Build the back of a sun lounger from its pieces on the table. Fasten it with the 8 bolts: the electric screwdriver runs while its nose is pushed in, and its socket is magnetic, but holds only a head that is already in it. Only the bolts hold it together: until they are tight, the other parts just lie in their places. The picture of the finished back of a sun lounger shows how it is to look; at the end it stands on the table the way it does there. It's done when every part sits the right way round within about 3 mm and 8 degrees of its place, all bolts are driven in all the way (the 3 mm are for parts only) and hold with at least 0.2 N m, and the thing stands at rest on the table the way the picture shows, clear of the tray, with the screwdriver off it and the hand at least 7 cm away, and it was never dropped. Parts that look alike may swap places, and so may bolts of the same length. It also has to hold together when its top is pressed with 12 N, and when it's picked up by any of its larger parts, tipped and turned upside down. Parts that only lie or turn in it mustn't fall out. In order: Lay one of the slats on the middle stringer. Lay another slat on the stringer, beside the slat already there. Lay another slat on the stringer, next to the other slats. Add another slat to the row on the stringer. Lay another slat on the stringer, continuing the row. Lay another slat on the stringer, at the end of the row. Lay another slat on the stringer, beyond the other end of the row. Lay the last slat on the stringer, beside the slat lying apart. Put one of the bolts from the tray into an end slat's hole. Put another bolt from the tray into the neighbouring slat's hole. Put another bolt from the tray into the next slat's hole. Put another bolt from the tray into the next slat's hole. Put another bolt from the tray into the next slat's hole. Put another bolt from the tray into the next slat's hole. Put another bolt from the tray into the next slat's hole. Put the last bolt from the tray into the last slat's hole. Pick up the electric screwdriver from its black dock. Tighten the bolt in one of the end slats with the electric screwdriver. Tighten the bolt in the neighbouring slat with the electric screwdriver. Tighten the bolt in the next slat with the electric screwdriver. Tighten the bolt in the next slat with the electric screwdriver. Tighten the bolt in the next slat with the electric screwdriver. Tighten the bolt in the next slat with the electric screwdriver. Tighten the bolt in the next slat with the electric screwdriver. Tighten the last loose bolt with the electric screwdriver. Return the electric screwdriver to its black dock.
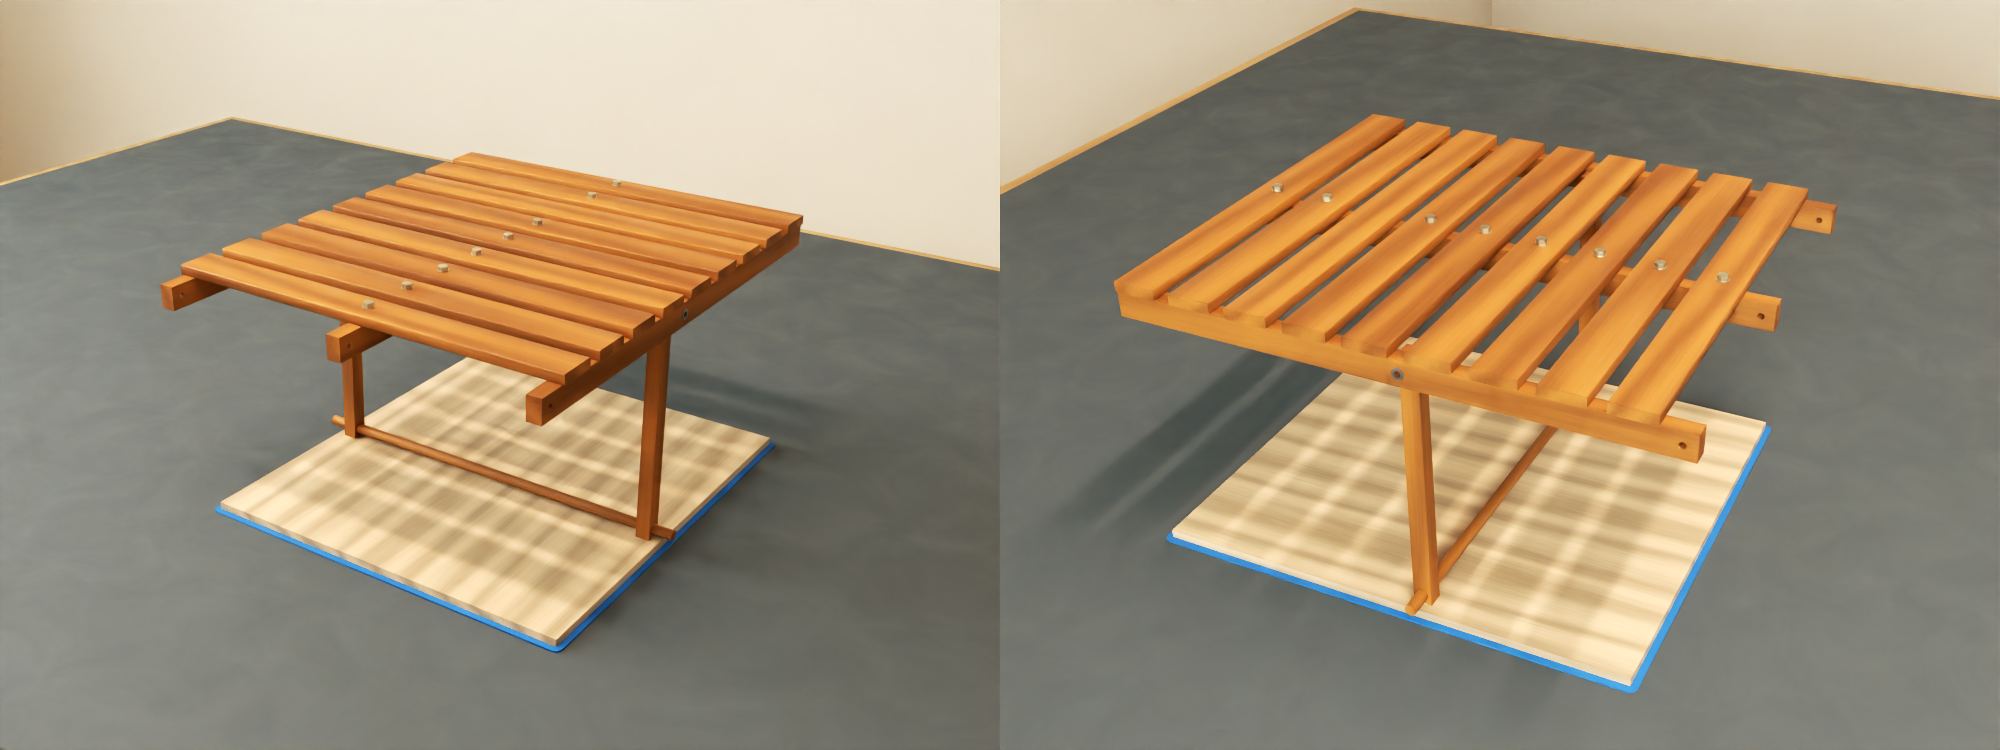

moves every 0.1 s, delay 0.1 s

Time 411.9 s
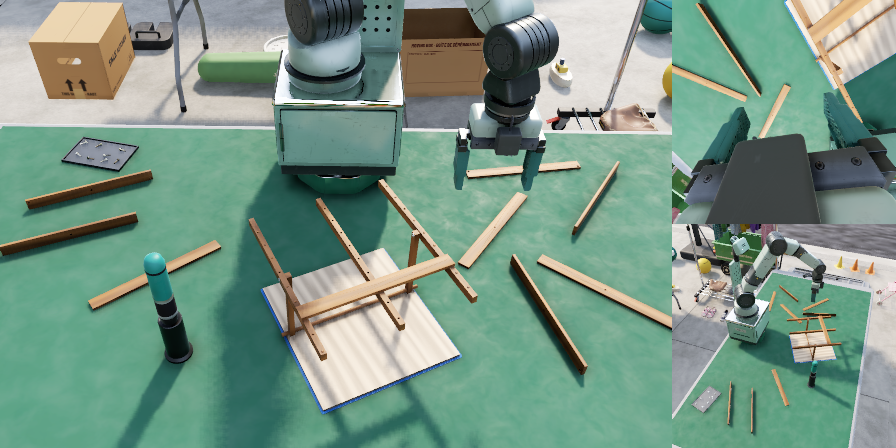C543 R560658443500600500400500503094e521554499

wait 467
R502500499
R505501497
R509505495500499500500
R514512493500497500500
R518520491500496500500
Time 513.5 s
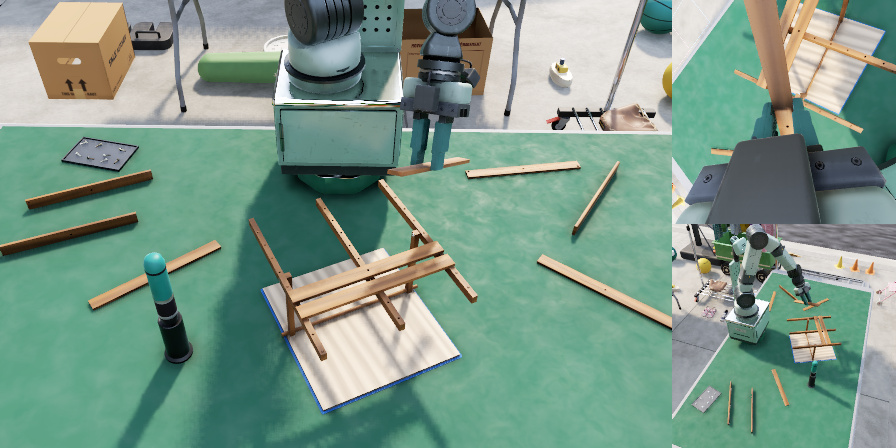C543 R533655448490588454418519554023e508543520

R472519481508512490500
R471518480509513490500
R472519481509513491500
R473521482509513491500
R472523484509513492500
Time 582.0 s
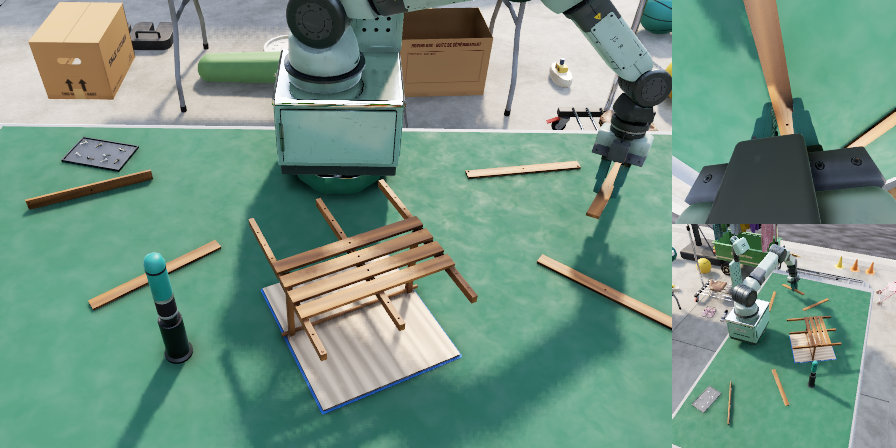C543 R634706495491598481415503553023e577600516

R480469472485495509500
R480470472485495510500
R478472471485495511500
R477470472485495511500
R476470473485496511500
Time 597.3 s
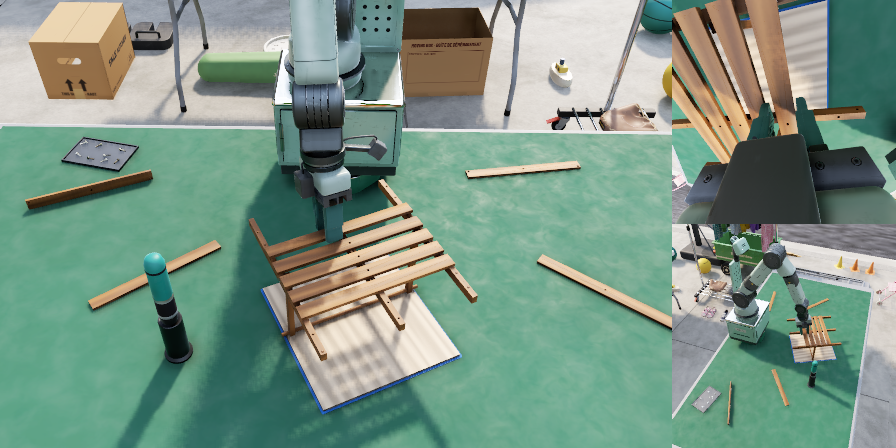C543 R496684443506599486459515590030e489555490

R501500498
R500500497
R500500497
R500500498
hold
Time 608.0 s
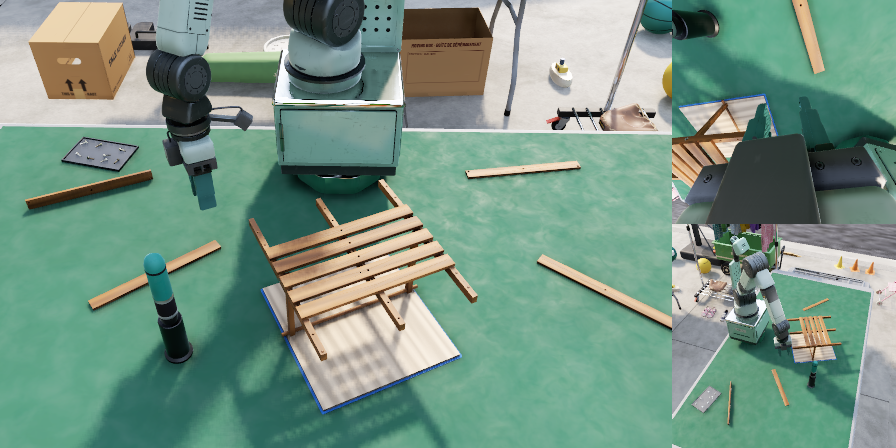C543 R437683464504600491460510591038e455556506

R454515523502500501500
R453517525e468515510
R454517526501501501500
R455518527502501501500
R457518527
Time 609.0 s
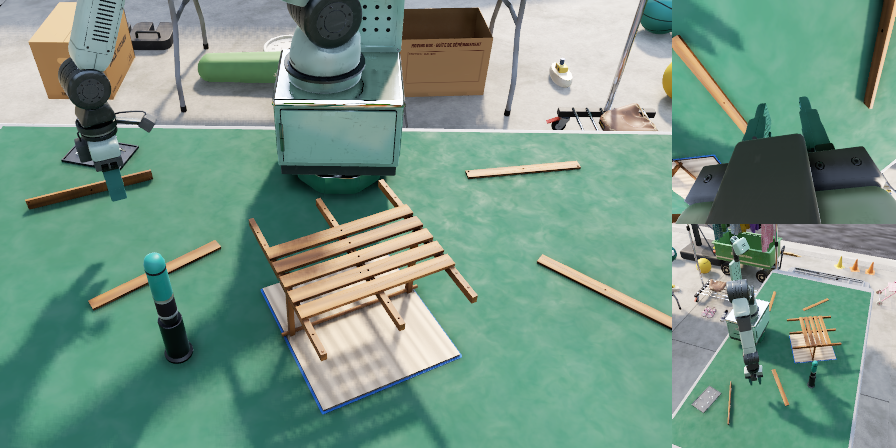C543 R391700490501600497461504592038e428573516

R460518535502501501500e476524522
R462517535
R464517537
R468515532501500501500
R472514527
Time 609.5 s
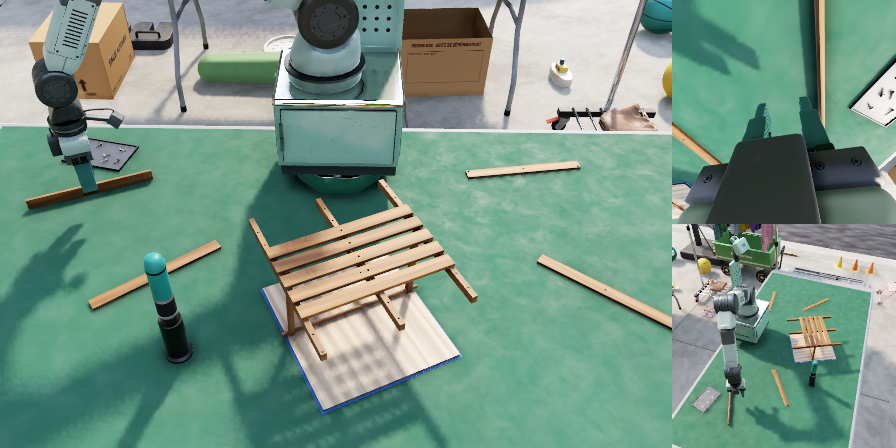C543 R371709509500600499461501592038e416585527

R481512517
R487510512
R494506505
hold
hold
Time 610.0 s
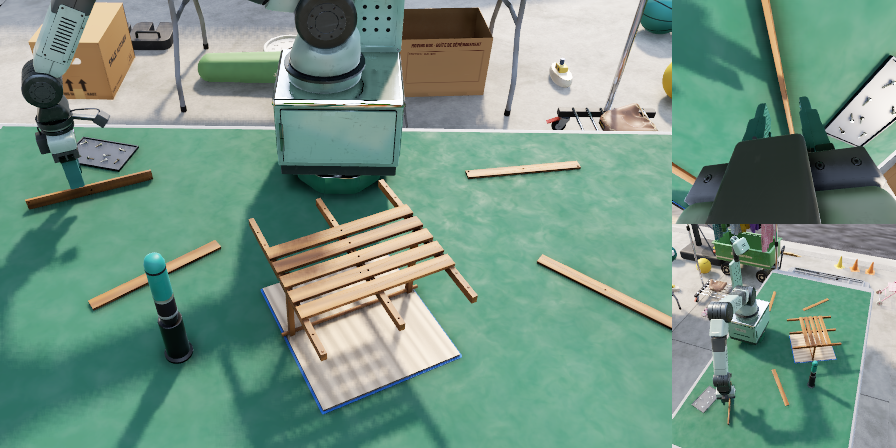C543 R361715518500600500461500592038e411593532

hold
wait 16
R500501500
R499503499
R499506498
R500510498
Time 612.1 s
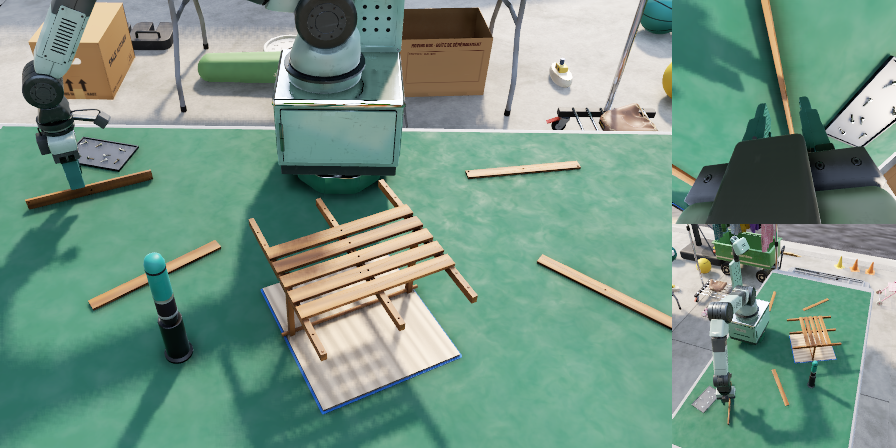C543 R361716517500600500461500592038e411594532

R501513497
R502513495
R503510494
R504506493
R504504492
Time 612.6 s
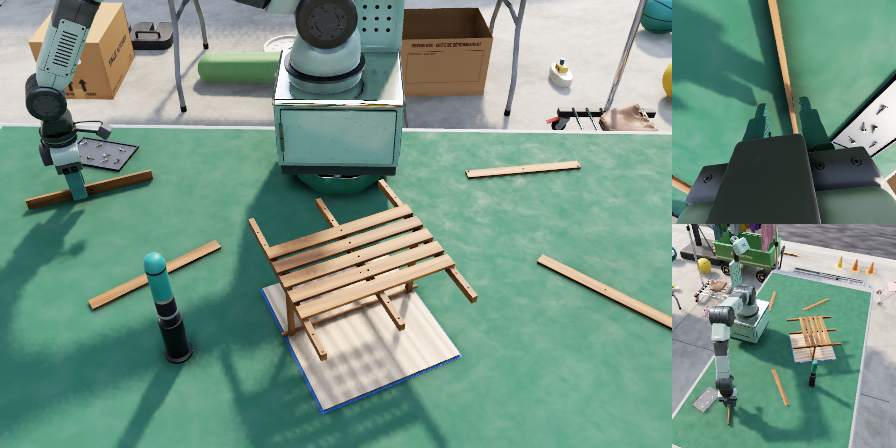C543 R362721515500600500461500592038e409598530

R503502493
R502501495
R501501496
R500502498
R498502502
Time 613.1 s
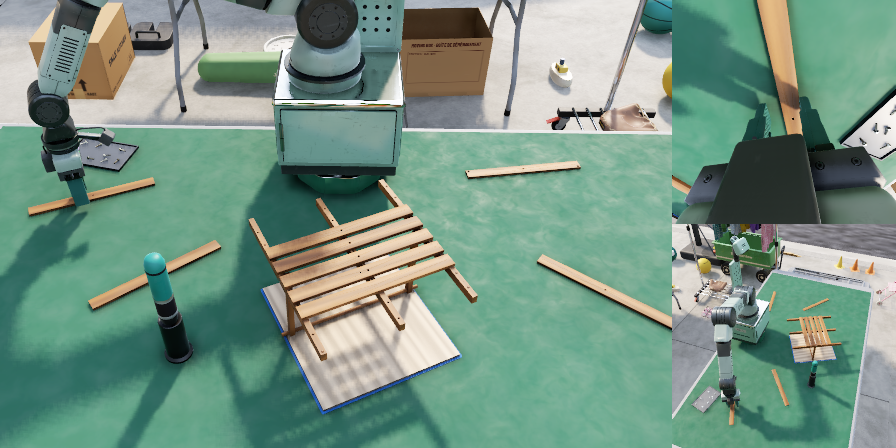C543 R363723512500600500461500592038e409598528

R498502504
R498503504
R499504503
R500505502
R500505501
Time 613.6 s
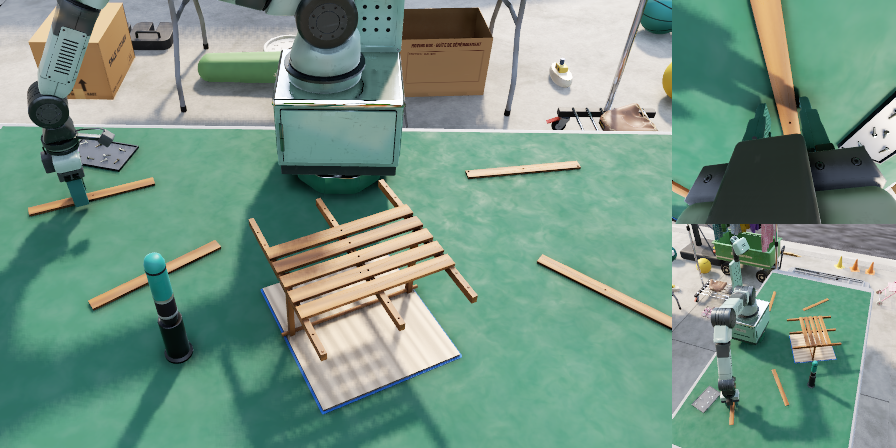C543 R363724514500600500461500592038e409600529

R499503501
R499501501
hold
R500500500500500500462
hold
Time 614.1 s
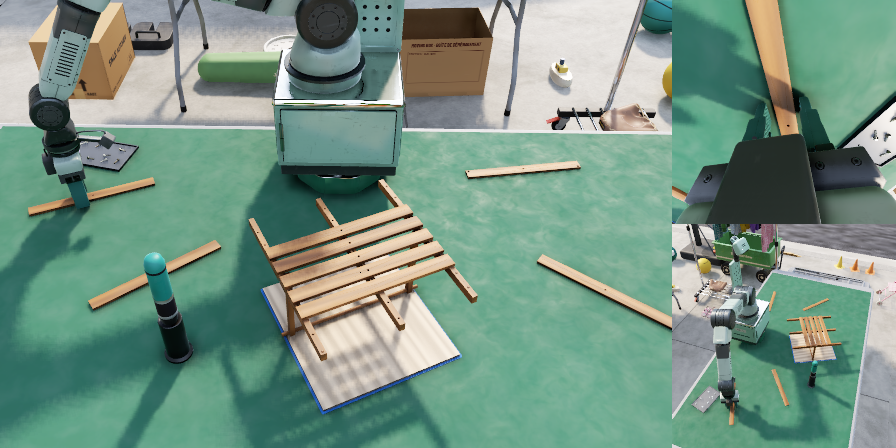C543 R362725514500600500461500592038e408601529

hold
hold
hold
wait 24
R501497499
R503494498
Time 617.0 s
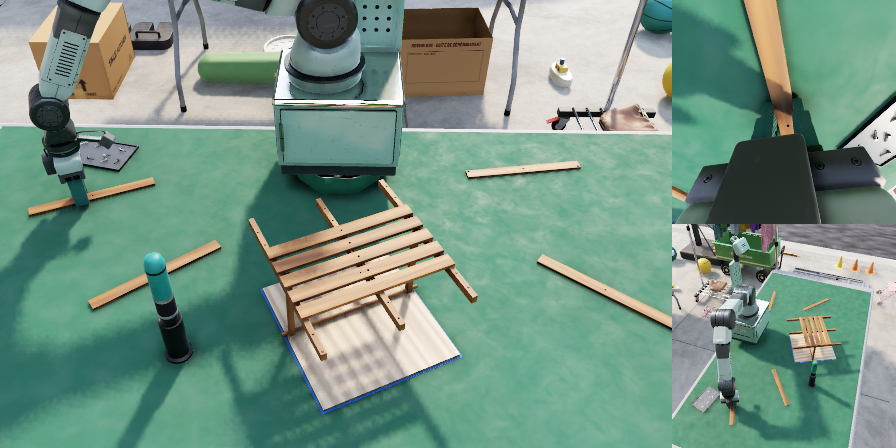C543 R362725514500600500461500592023e408601529

R507487494
R513482489
R520477482
R528476478499500499500
R533477474
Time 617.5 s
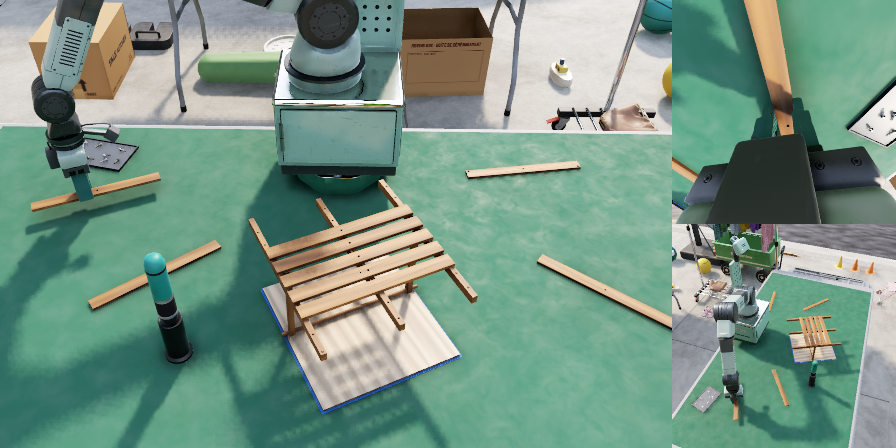C543 R369717508499600500462500592023e412593526

R537479471499499499500
R540480470498499499500
R539482472
R541482472498500499500
R540482473
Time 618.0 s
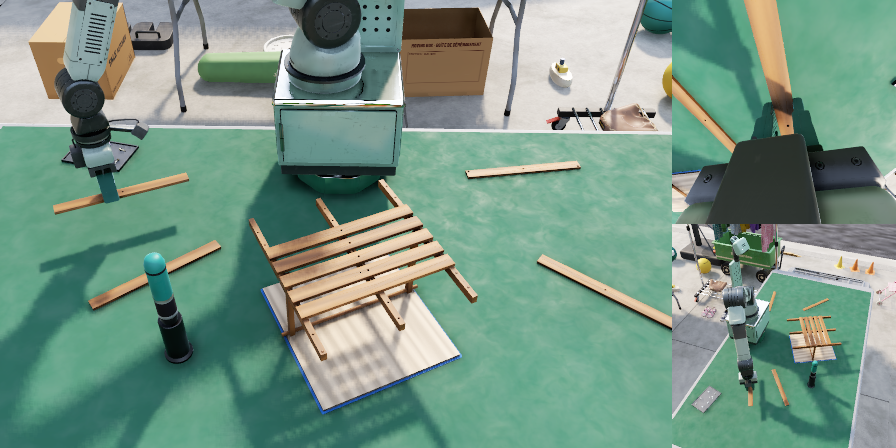C543 R389706494500600497461503592023e423578517

R542480473499500498500
R544480473499499498500
R545480476498499499500
R544481478498500499500
R544481479498500499500
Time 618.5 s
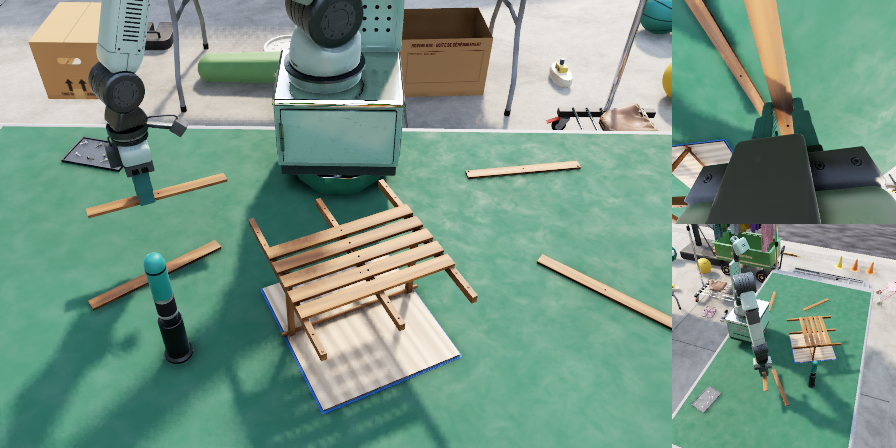C543 R412696480502600494460506592023e437566510

R545481479
R544482481499499499500
R544482481
R545481481498500499500
R547480481498500499500
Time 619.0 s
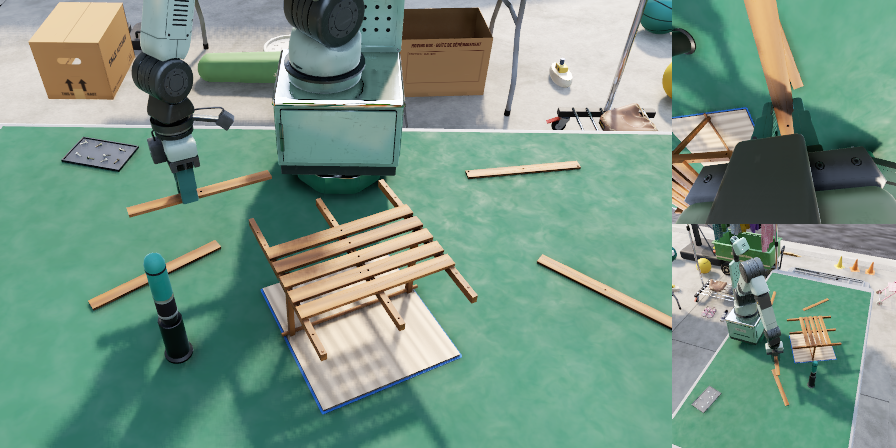C543 R435686470503600492460509591023e453556507

R548481483498499499500
R548483483
R548484484499500499500e526489504
R549484484498500498500
R551487484
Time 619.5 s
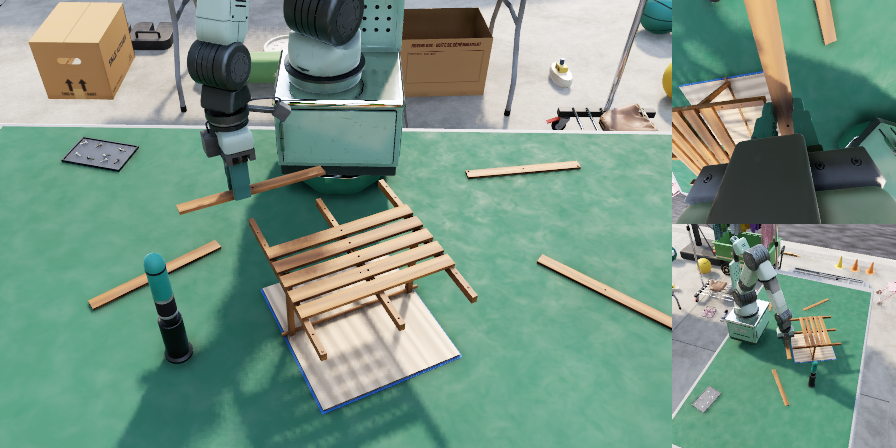C543 R463676461505599488460512591023e473548508

R553490484498499499500
R551497485
R545505487499499499500
R537512488499500499500
R529516489
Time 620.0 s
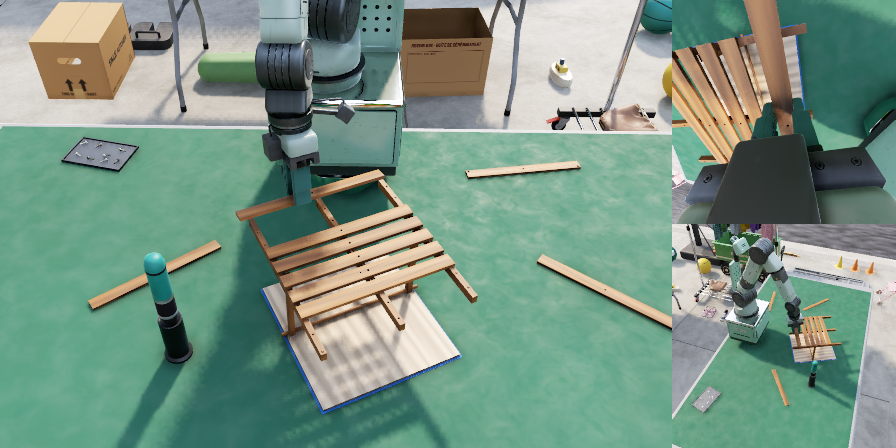C543 R487676453506599486459515590023e484548503

R518516492499500499500
R509513495
R504507497
R501503499
hold
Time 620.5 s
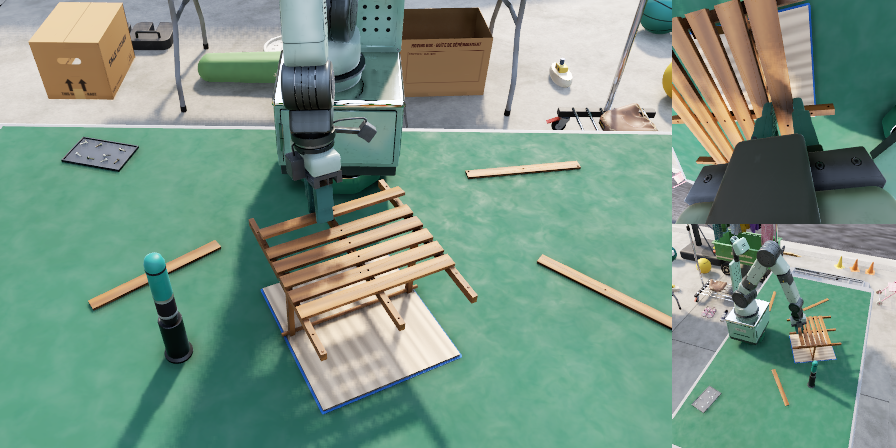C543 R493681451507599485459516590023e486551497

hold
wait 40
R500501500
R499503499501500501500
R499504499
R499505500
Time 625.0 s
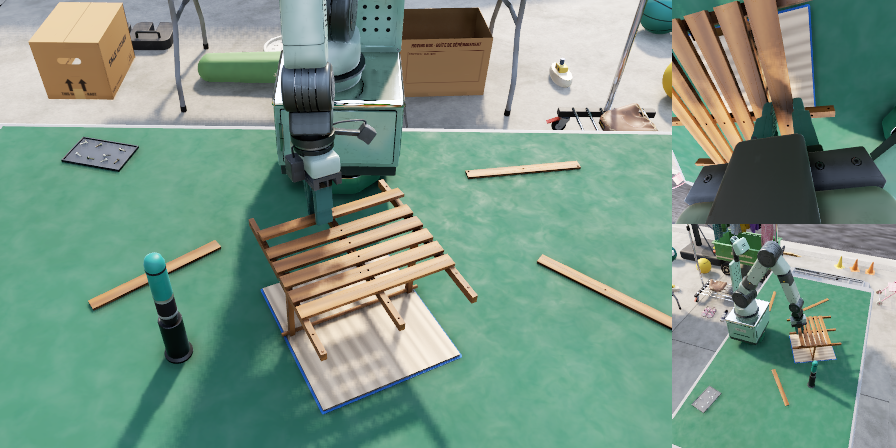C543 R492682451506599486459515590023e486551496

R500505501
R500504500501500500500
hold
R500501499500500500515
R500501500500500500507
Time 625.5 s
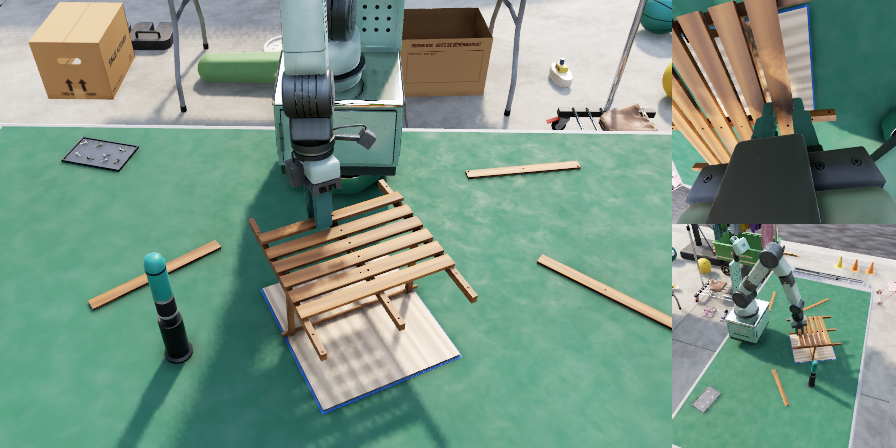C543 R492684451506599487459514590023e487553494

hold
R500500500
hold
hold
hold
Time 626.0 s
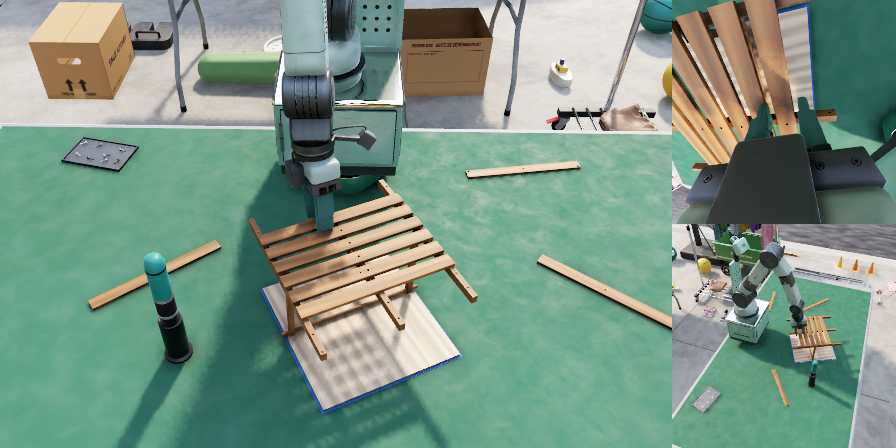C543 R492684451506599487459514590030e487553494

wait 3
R500501500
R500501499
hold
R501499498
R501499498
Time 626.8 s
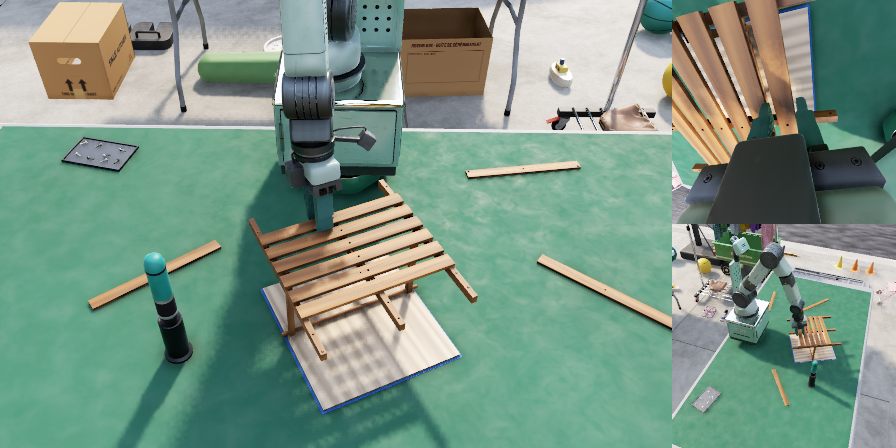C543 R492684450506599487459514590030e487553493

hold
R500500498
R501500498
hold
R501500500
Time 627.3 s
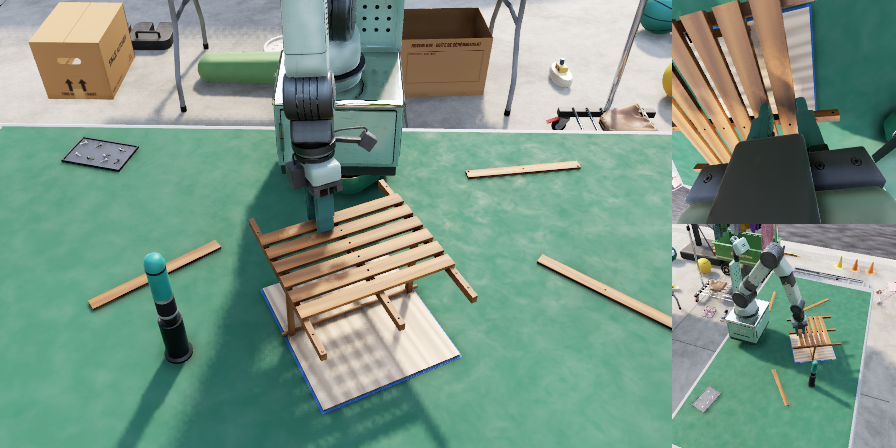C543 R493684450506599488459514590030e487553493

R500500501
hold
hold
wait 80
R500497500
R499493500
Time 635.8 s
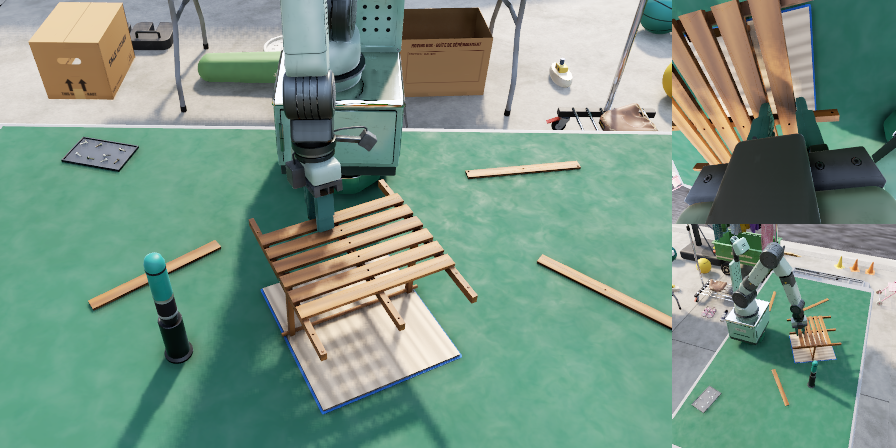C543 R493684450506599487459514590030e487553494

R493486500
R486481502500499500500
R476478503
R466478503501498501508
R456482502502497501500
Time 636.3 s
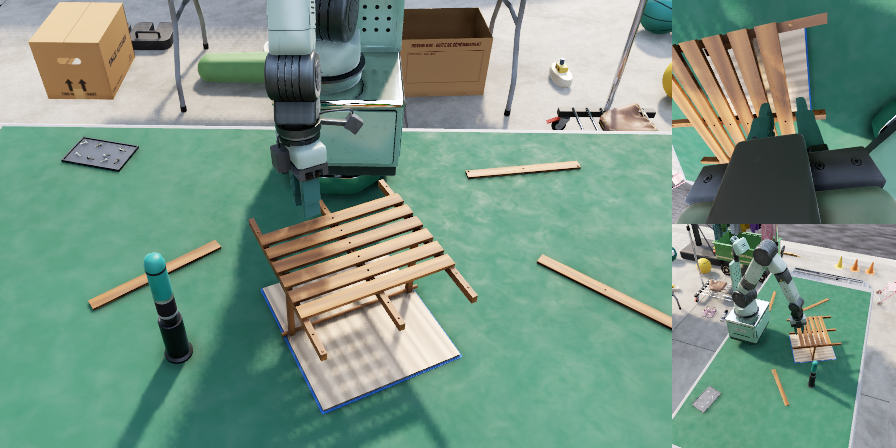C543 R483674451505599488458514590030e483548503

R449490502503497501500
R447500502502497501500
R449509503502497501500
R449516503502497501500
R450520503502496502500
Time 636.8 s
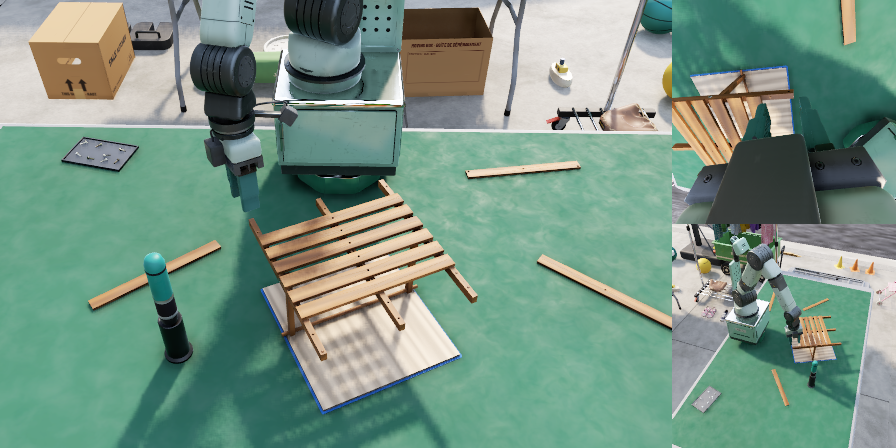C543 R457675452505600492452509587038e470551503

R451524503502496502500
R453527503502497501500
R453530503502497501500
R456531502502497502500
R459533502502497502500
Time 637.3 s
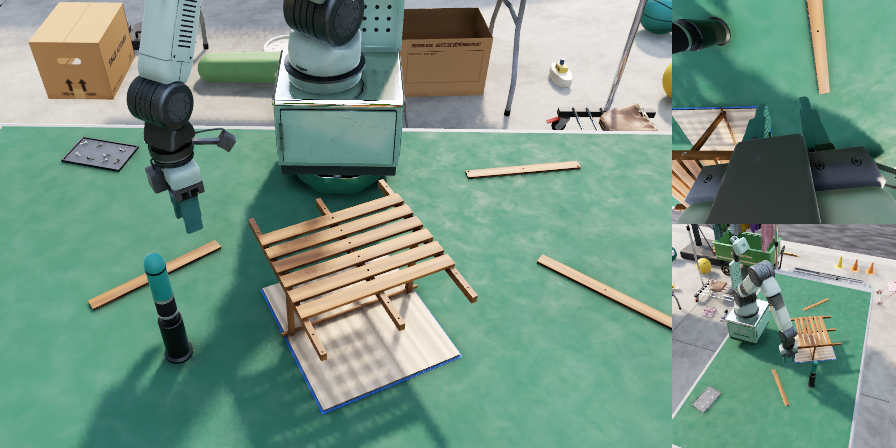C543 R434688453503600496447505585038e456560496

R460536504502497502500
R463539505501497502500
R468543504501497502500e469536490
R473541503501497501500
R479536503501498501500
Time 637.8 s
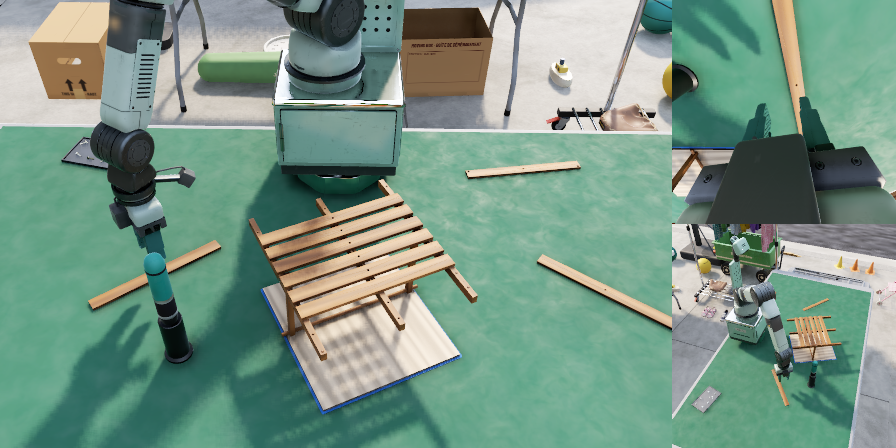C543 R414710455501600499442501581038e438581489

R485528502
R492518501500499501500
R496509501
hold
hold
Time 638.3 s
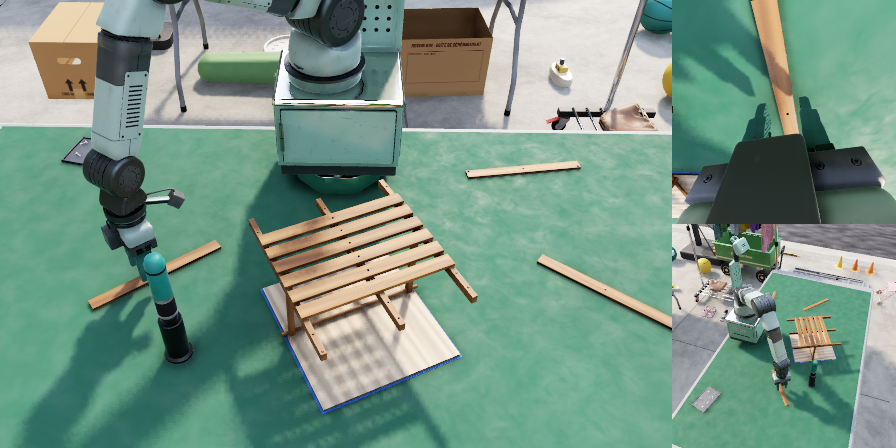C543 R409719456500600500440500580038e434589487

hold
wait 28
R500502500
R500503501
R500506501
R500508501
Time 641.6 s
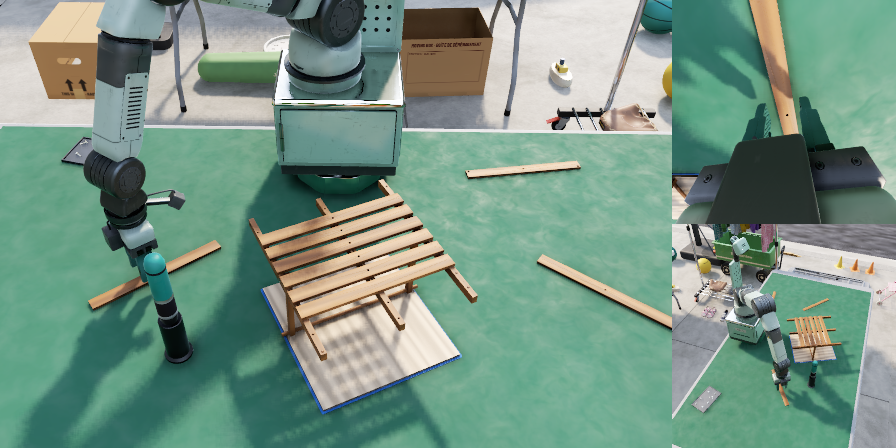C543 R409720456500600500440500580038e433590486

R500510500
R501510499
R501509500
R500506500
R499504500
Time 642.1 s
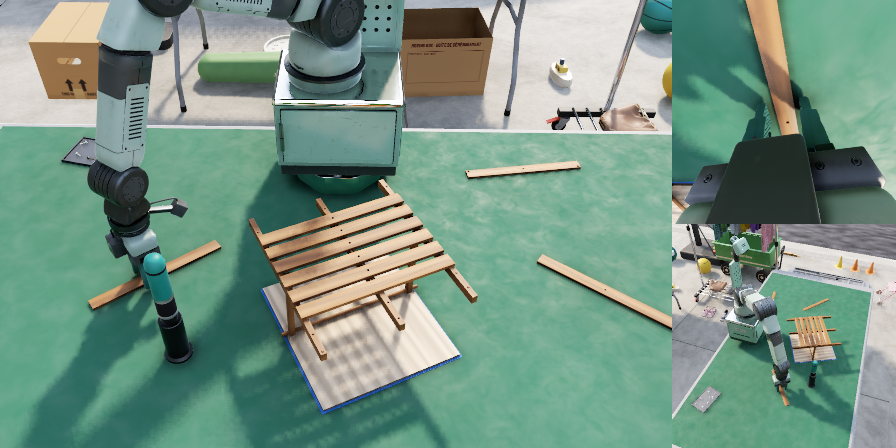C543 R409725456500600500440500580038e432593485

R500503500
hold
hold
R500500501500500500462
hold
R500500500
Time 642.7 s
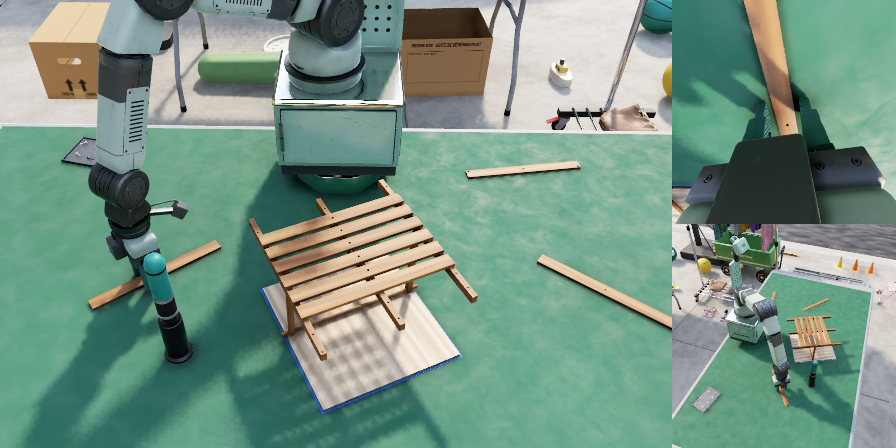C543 R409726456500600500440500580038e432594485

hold
hold
hold
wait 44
R500499500
R500495500
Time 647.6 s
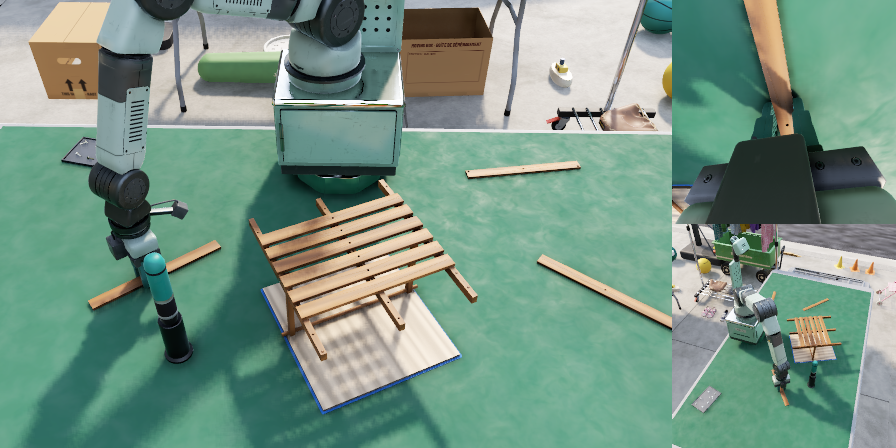C543 R409726456500600500440500580023e432594485

R500490499498500501500
R501484498495500503500
R502478499492499504500
R502475500489499505500
R503474500486499507500
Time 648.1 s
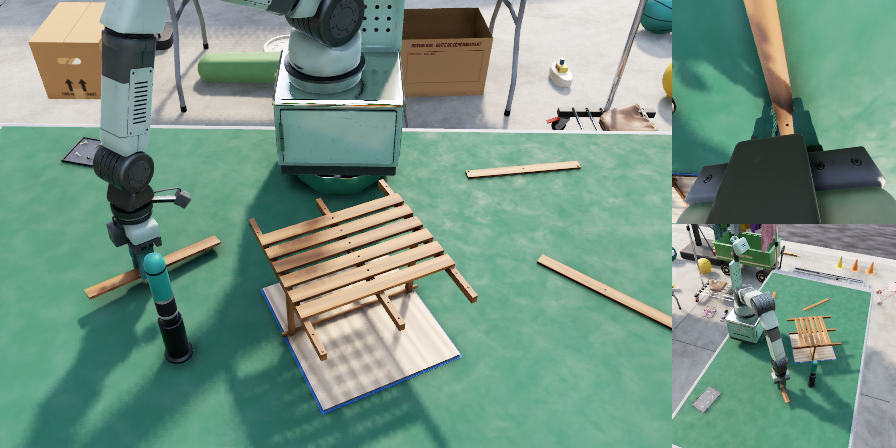C543 R410718456495600491440504580023e434587488

R504475500484499508500
R505477500483498508500
R504479500483497508500
R505480499484497509500
R506480498484496509500
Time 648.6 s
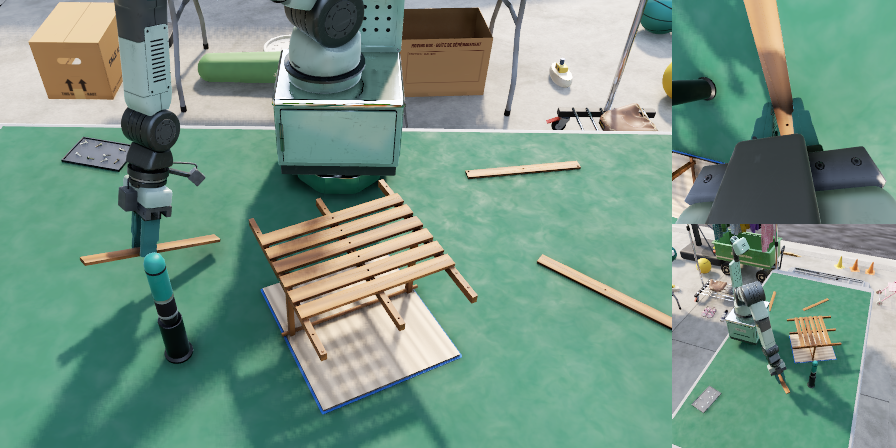C543 R412706456482591463435518574023e434575499

R507480499484496509500
R508481499484494508500
R508482498485493508500
R507483497486491508500
R506484496487490507500
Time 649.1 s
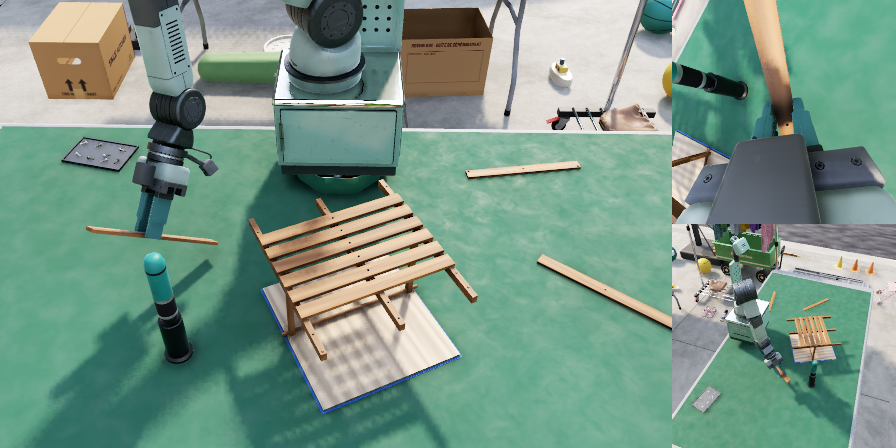C543 R416695455475574437425526561023e432572508

R506484497487488507500
R507485497488487507500
R507486496488487506500
R507486495488487506500
R507485494488487506500
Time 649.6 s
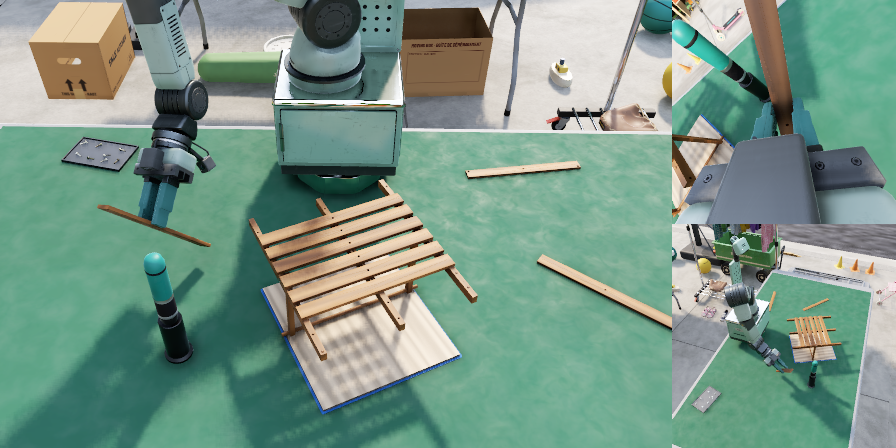C543 R420686453484553416410527534023e425576517

R507484492488486505500
R508481490490485504500
R508478488492485503500
R508474484495483502500
R507473481497482501500
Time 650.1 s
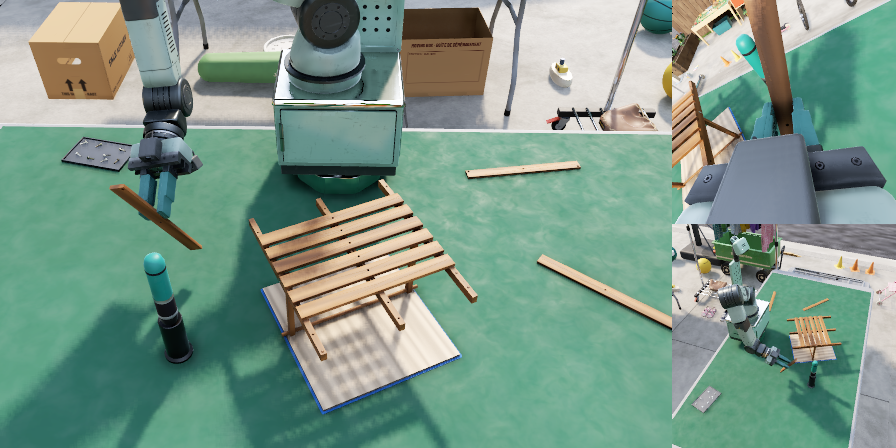C543 R424676447506538408403524504023e424575523

R506471477499482500500
R505473476499483500500
R503476477500486500500
R501481479500489500500
R501486483500493500500
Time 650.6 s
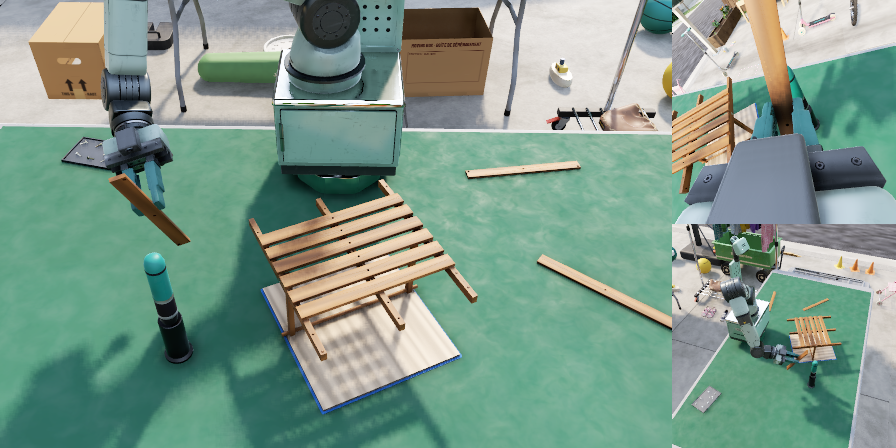C543 R426663435531537412406524477023e429570520

R501492489499496500500
R501496494
hold
hold
hold
hold
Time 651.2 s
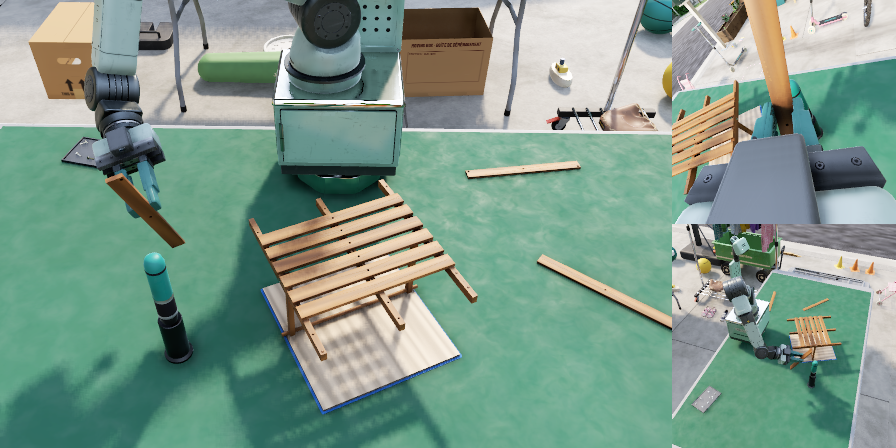C543 R427660432534536413407523473023e430570518

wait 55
R503500499500500501500
R507501497500499503500
R512502494499498506500
R515504493498496508500
R519504493497495511500
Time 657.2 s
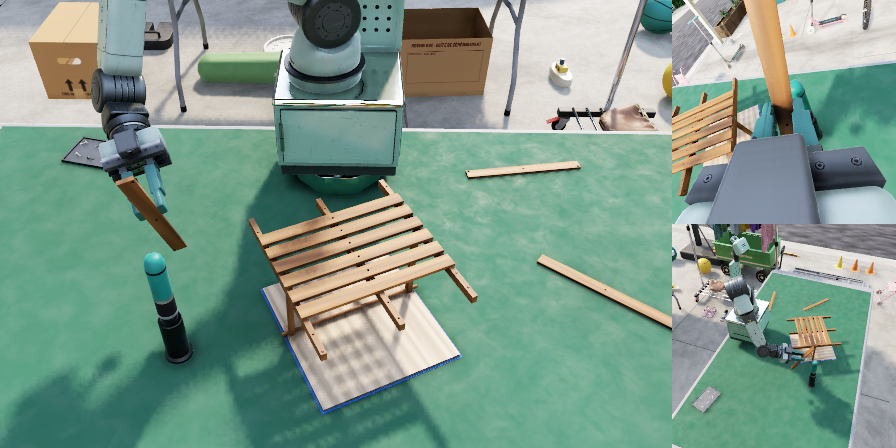C543 R430661430533537413406518471023e431569517

R520504493495494514500
R519503494494493516500
R518504495494493516500
R518503497494493516500
R519502498494493516500
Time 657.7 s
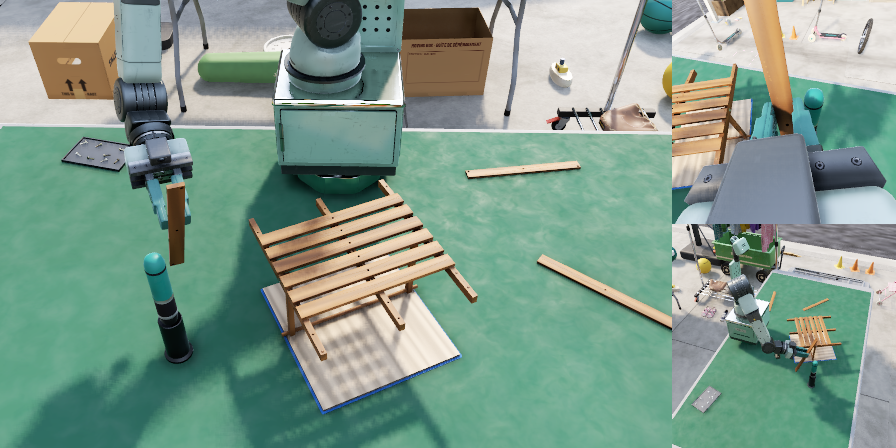C543 R441663427534538414410487459023e433569513

R519501499494493516500
R518502500494493516500
R519503501494492517500
R519503501493493517500
R518502502493493516500
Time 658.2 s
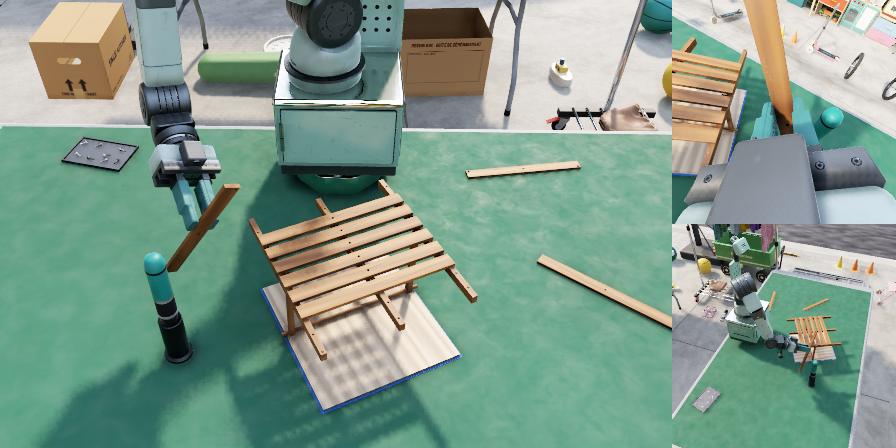C543 R450664427534538414423459452023e435568511

R518502502494493516500
R517502503494492516500
R517503503495492516500
R517503504497492517500
R518503504499492517500
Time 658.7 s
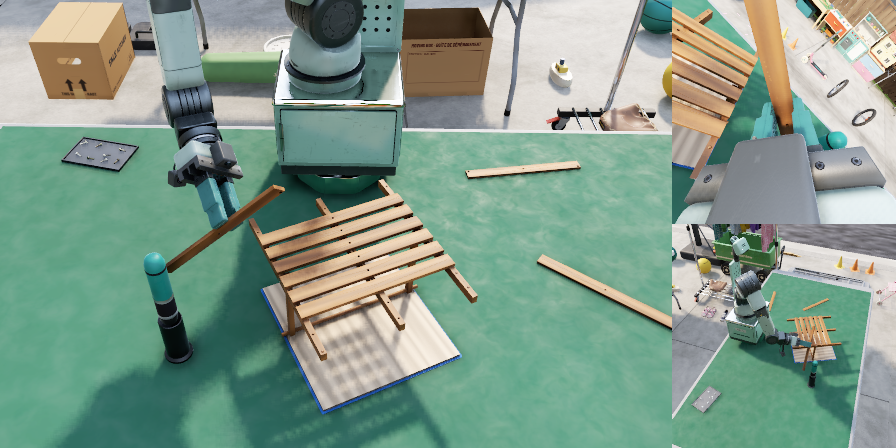C543 R460666429534540415449432448023e440566506

R517503505500493517500
R516503507501492517500
R516502507503491517500
R515502506503492516500
R515503506503492516500
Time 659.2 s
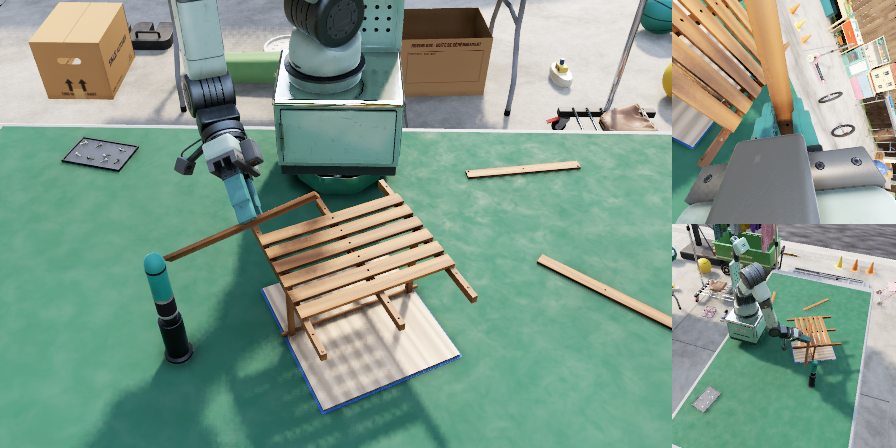C543 R469667432532552421479422441023e451559504

R515503506504491516500
R514503506504490516500
R513503507504489516500
R514503509505490515500
R515503510506491514500
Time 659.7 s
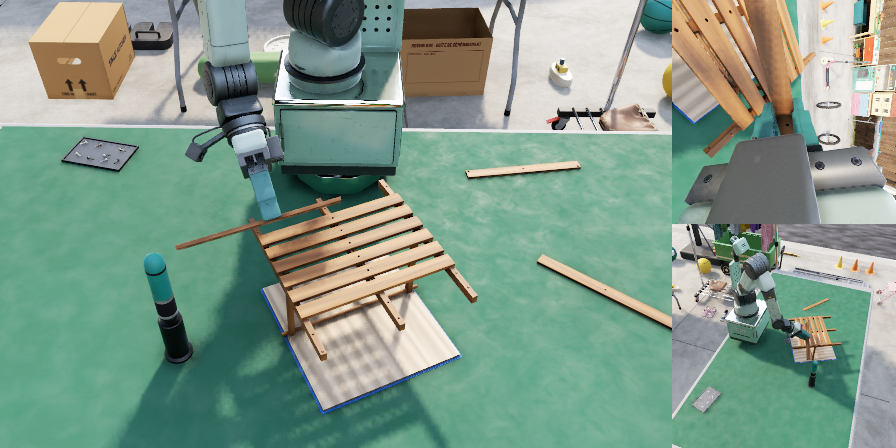C543 R476669436528566430513425435023e462554504

R518504512508491513500
R520505514511493511500
R522506518513495510500
R524506521516497509500
R523508523517498508500
